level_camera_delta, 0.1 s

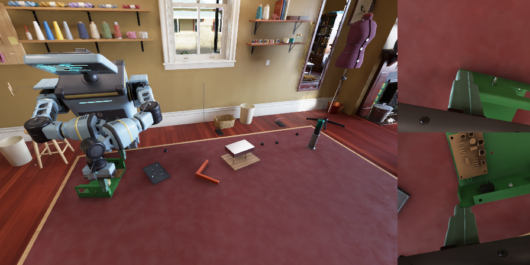R -413 616 776, 0 100 7, -100 0 0, 0. L -413 614 554, 0 100 -7, -100 0 -2, 0. Base. Camera 688, 0 51 86, 100 0 0

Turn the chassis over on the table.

R497492491498501500501 L499493506502500500501 B500500500
